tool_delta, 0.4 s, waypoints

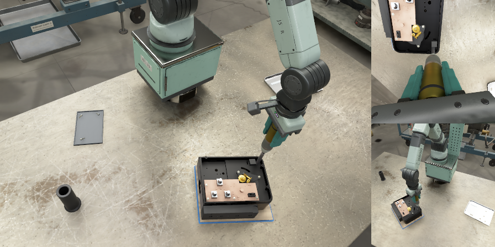R 286 608 429, 3 100 3, -29 -2 96, 34. Camera 829, 6 80 60, 100 -8 0

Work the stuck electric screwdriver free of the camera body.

R501500499500502500490
